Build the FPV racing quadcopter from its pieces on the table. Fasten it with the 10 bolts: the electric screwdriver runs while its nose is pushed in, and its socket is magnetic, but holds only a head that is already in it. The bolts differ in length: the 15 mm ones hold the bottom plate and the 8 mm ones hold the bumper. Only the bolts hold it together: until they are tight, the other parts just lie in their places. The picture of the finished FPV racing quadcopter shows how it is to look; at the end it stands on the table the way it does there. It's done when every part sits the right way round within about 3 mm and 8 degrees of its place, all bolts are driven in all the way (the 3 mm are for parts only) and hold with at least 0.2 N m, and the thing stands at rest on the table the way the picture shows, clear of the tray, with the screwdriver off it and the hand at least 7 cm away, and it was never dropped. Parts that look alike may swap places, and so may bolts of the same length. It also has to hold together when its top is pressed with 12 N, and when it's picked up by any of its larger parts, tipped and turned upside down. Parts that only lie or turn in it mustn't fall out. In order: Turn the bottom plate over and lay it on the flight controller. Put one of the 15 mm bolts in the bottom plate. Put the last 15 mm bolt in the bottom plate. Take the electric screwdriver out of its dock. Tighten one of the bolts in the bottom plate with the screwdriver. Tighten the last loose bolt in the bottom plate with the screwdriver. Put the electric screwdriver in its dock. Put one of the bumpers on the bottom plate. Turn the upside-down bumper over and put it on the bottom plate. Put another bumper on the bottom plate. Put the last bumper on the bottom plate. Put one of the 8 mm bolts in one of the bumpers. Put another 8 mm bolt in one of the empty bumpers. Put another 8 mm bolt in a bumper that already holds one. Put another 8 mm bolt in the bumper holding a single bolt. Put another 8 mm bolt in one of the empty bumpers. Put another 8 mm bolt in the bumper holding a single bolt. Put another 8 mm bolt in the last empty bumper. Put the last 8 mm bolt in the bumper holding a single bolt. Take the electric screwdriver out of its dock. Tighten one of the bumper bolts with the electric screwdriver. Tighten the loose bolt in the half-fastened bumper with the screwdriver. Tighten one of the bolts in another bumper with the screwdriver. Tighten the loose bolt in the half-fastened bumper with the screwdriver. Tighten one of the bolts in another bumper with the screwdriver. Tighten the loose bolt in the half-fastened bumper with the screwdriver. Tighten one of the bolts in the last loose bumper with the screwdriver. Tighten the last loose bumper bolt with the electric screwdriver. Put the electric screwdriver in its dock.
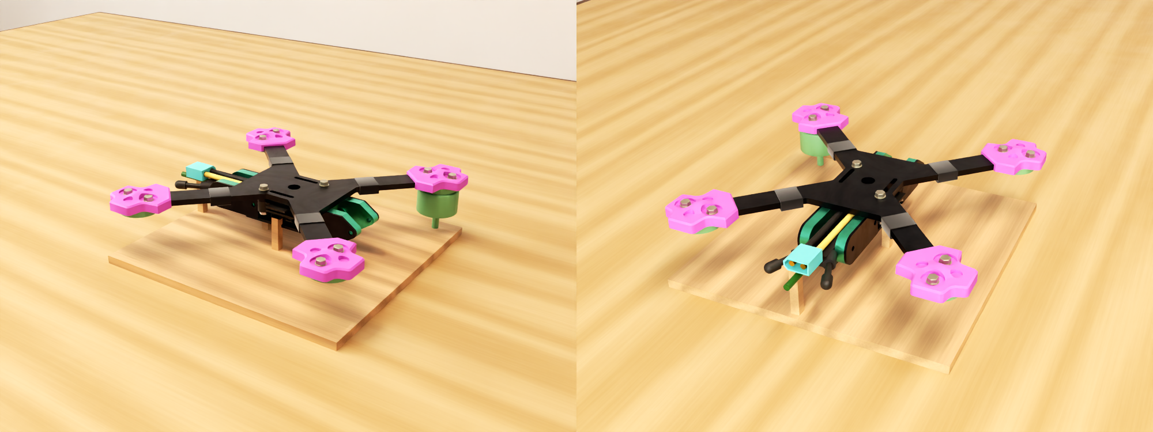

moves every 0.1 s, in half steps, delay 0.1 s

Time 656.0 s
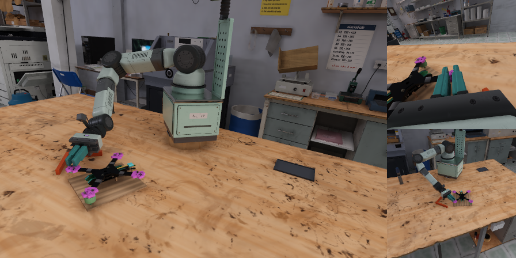C522 R406598407493521402400500507011e408534527

hold
hold
hold
hold
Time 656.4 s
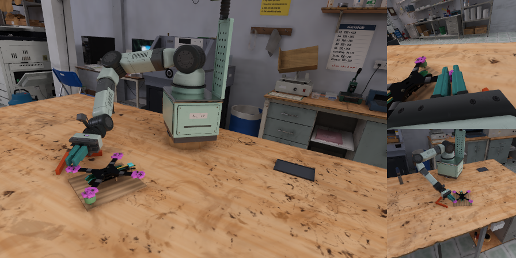C522 R406598407493521402400500507011e408534527

hold
hold
hold
hold
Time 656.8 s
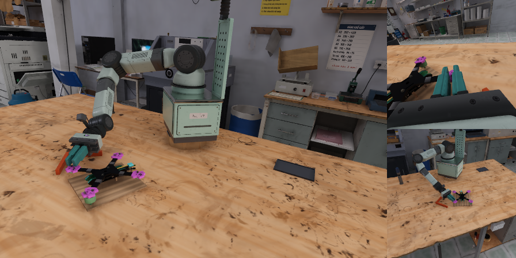C522 R406598407493521402400500507011e408534527

hold
hold
hold
hold
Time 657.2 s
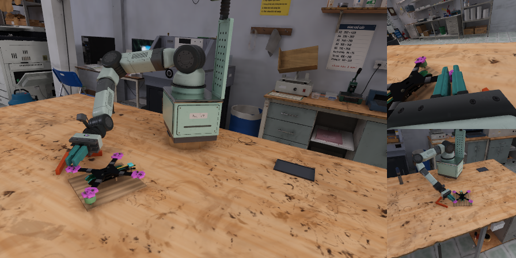C522 R406598407493521402400500507011e408534527

hold
hold
hold
R498500500
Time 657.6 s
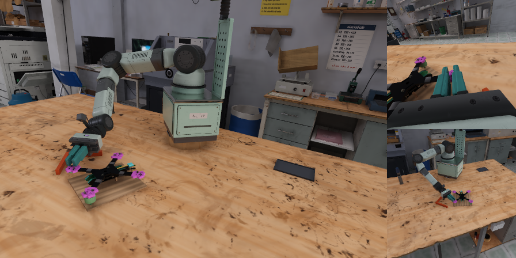C522 R406598407493521402400500507011e408534527

R498496500
R494488501
R489478504501502504500
R472470512504508507500
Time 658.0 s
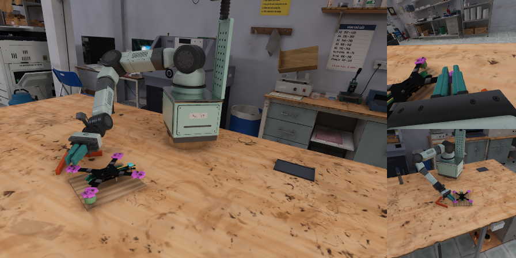C522 R405596407493521403400499507011e408532528

R455464519507512513500
R435458529508516519500
R418458537511520524500
R409464547513522526500
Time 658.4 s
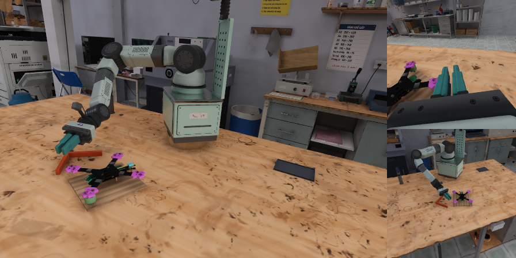C522 R392588413479525405403486518011e408521531

R410470551513524526500
R409476557515524525500
R414478560519524525500e506428489
R417480564521522524500
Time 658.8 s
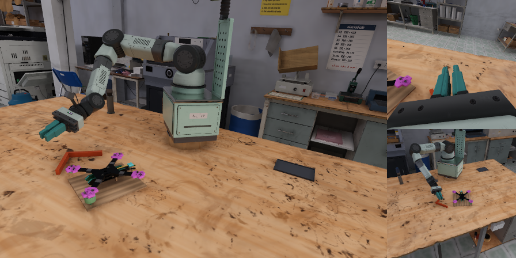C522 R374582424459530414411466530011e409507531

R418480568521522524500
R418482571523522522500
R423482575524522520540e511438482
R424480579526522519540
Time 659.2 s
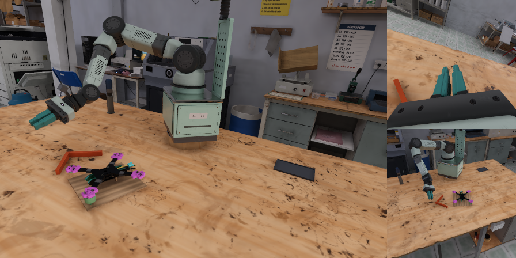C522 R357578439442535426423447536012e411494529

R431482581528522519540
R433482585530522518500
R438484588530520516500
R441482591531520512500e516452476
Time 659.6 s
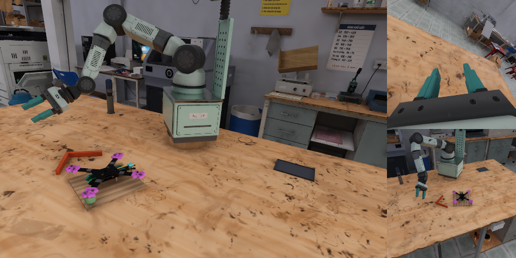C522 R343575456428540443436431534052e414484526

R446482597533520510500
R450482598533520510500
R455486603534520507500
R463486601534518505500
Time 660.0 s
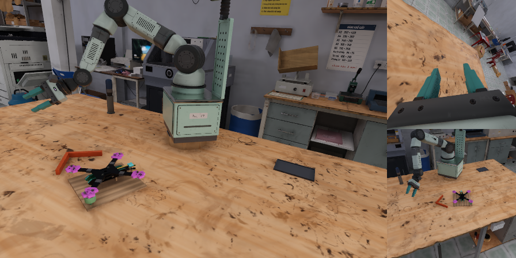C522 R333571476418545464445420525052e417476522

R470484602535518503500e514466469
R475486601535516501500
R474484605535518499500
R479488608534518495500
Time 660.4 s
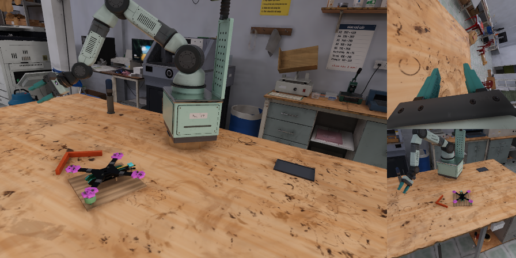C522 R327568498415550486448415511052e419470517

R484488603535516493500
R491488608535516491500e507486462
R496488603535514489500
R502488604534514487500
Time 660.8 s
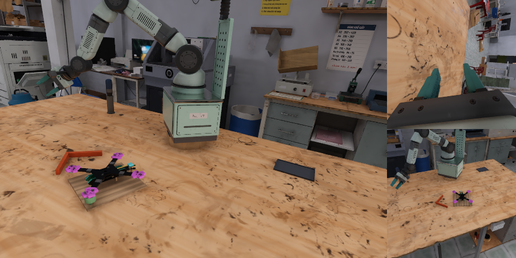C522 R324566520417556508444417496052e421467510

R507488605531514483500
R513488605531514482500
R518488600531512480500
R527490594528512476500
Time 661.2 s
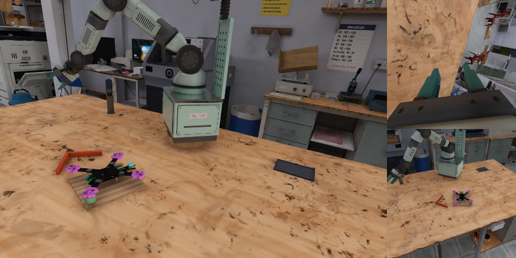C522 R327563541426562528433427484052e421466505

R532488598525512473500
R537488593523510471500
R540490590522508469500
R545492583518506468500
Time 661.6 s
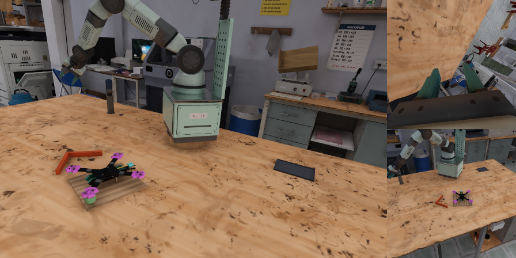C522 R334561560442569543419446478052e420467501

R550490584516506466500
R556488576511506465500
R559490568509504464500
R561490561505500462500
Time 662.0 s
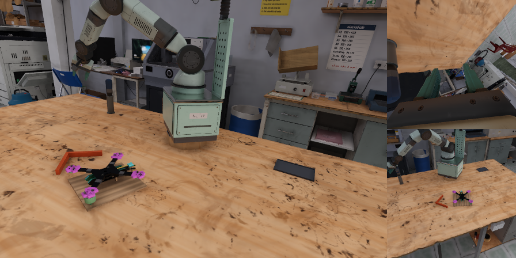C522 R345559576462577552408469477052e420467504

R562492553498498462500e511486547
R560494543495496464500
R559494539491494465500
R559496531487492466500
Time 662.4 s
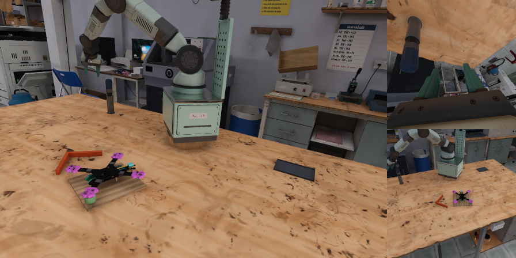C522 R358558586481585549404493474052e423464513

R556494525483490469500
R552496514478488472500
R549492509474486475500
R541494500474484481500
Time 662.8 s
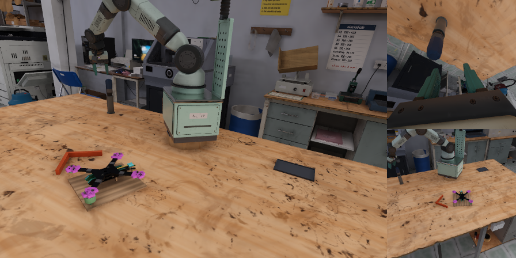C522 R368557589495593537406508467052e426462522

R536498497473482485500
R529500490469480490500
R524500487468478492500
R518504486471478498500
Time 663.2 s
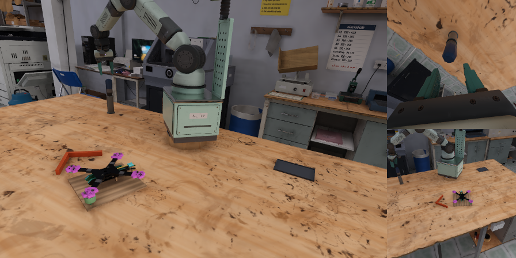C522 R374556588501598517412509453052e430461532

R514508487476482501500
R508510488482486502500
R504510491488492500500
R501506496494496499500
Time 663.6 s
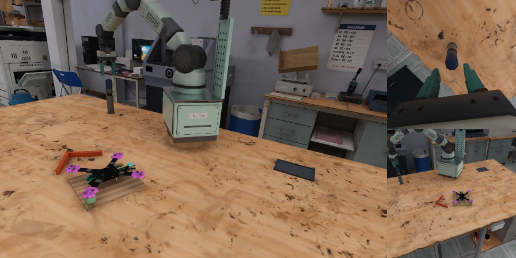C522 R377558585499600502419501442052e434461540

hold
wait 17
R500502500
R500508500
R500516500500498500494
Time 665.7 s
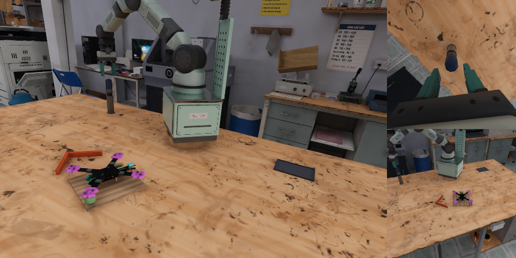C522 R377558585500600500419500441052e434461541

R500536500
R500554502
R500568502
R498572502
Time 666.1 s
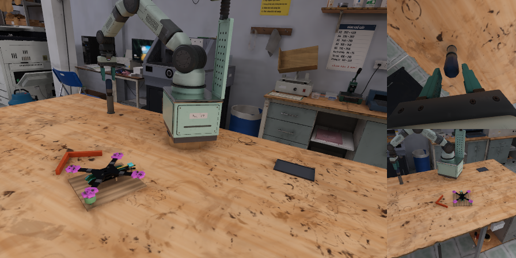C522 R377568585500600500420500440046e431466543

R498566500
R500556500
R500536500
R500522500
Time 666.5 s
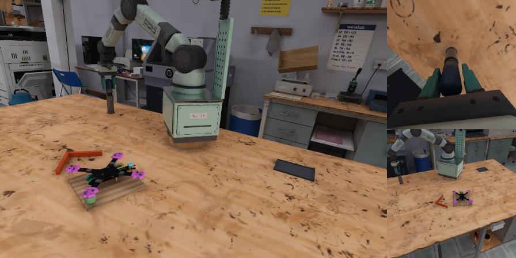C522 R377579585500600500420500440046e428471545

R500510500
hold
hold
R500500500500500500460
R500500500500500500460
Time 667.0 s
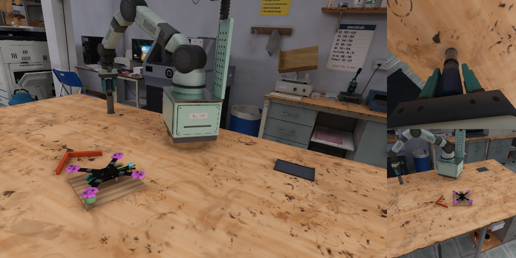C522 R377581585500600500420500440046e427473545

R500500500500500500460
R500500502500500500460
R500500500500500500490
R500500500500500502490
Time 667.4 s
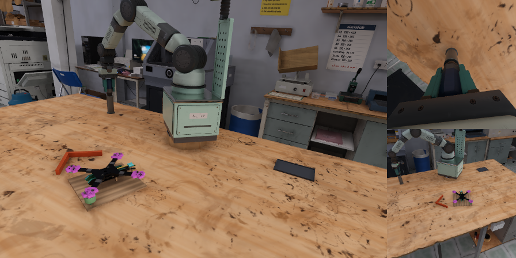C522 R377581585500600500420500440034e427473545

R500500500500500502490
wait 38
R498498500
R500496500
R500488500
R498472500
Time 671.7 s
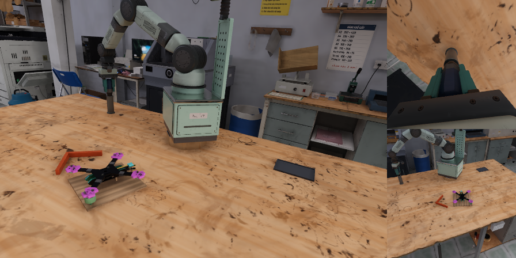C522 R377581585499600500420500440034e428472545

R498452500
R500432500
R504414499
R505408495
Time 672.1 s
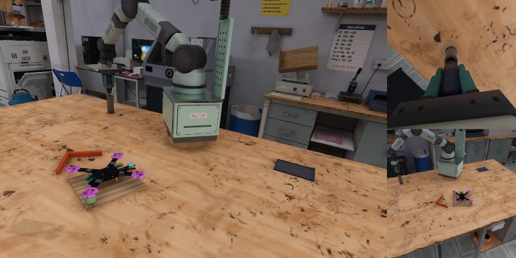C522 R377571585499600500420499441034e431465543

R507410486
R512432469
R518452449
R528480425
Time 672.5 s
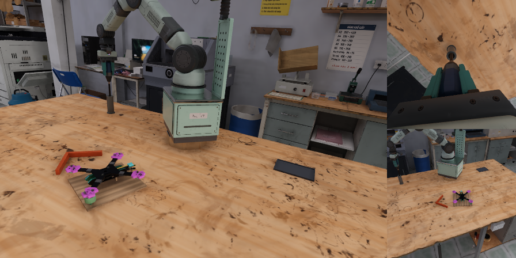C522 R379555581499600501420499440034e437456536

R534494414
R538504405
R539504398
R539506400
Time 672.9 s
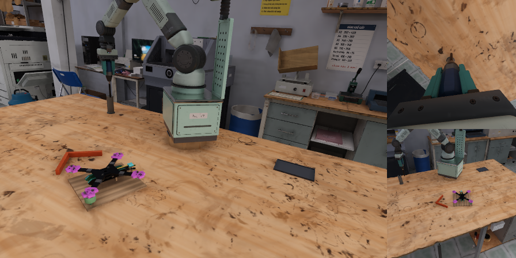C522 R386554563499600501420499441034e444447526

R537508401e531470461
R537508399
R537506399
R536506397
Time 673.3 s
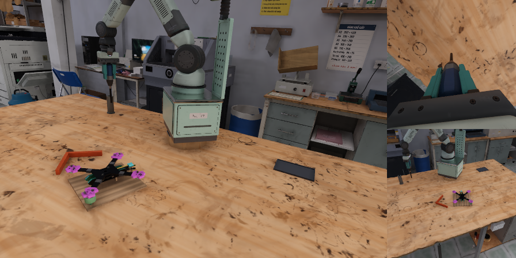C522 R394556542499600501420499441034e450441517

R537508399
R539508398
R541508400
R541506398
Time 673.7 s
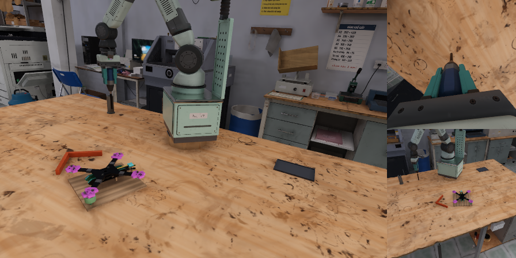C522 R402558521499600501420500441034e455437508

R537504401
R537504401
R540506402
R539508400
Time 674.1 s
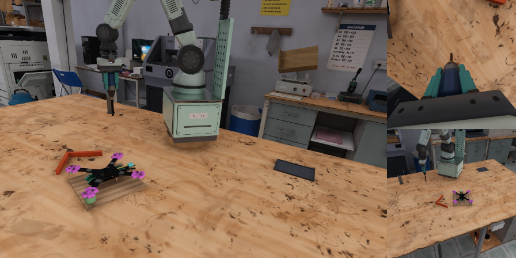C522 R410559501499600501420500441034e460435500

R537508401
R537510401
R537508401
R539508398
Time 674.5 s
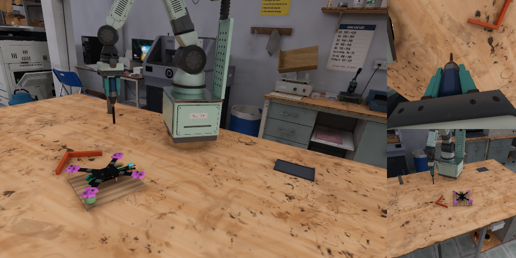C522 R418562480499600501420500441034e463435491

R539508400
R543508398498500498500
R543508400
R543508402
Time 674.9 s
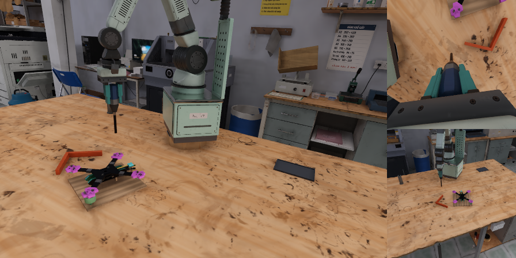C522 R425563462499600500420500441034e464436484

R543510402
R538508413
R529504429
R519502451
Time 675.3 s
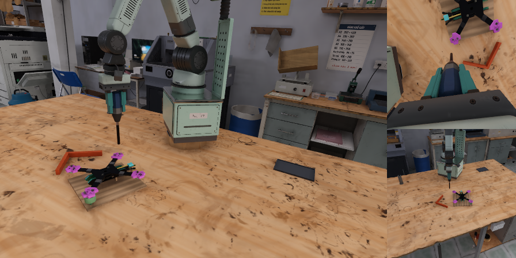C522 R435566440500600500420500441034e467439472

R511500471
hold
R501498496
hold
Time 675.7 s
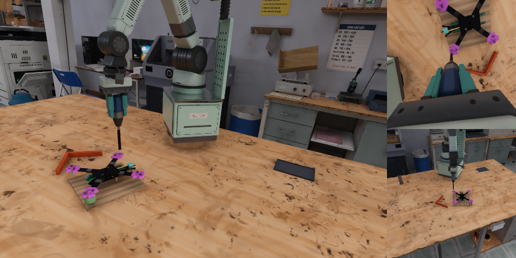C522 R437566435500600500420500441034e467440470

hold
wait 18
R498498498502500500500
R496498491507500496500
R492500481513500493500
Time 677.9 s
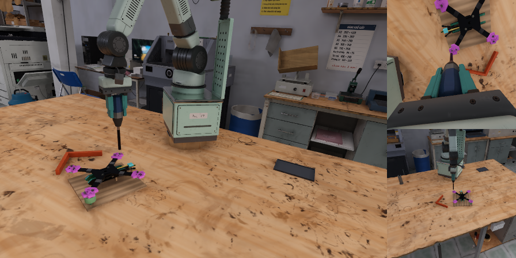C522 R436566434500600502420501441034e467440469

R489506465522500487500
R485510456527500484500
R485514456528498486500e465552440
R489514465522500489500
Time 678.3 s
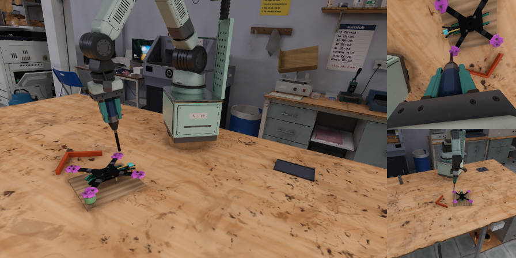C522 R434568427510598519421519442034e462449457

R494512483513500493500
R499510494
R500510502
R501508504
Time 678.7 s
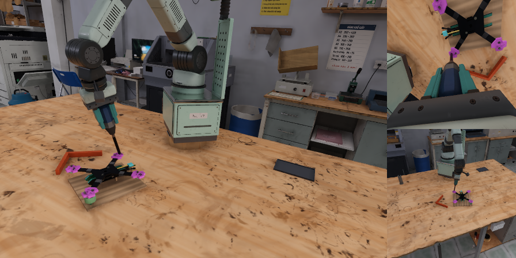C522 R433571424513596525422525443034e459453453

R501508504
hold
R504504507495500503500
R505502513491500504500
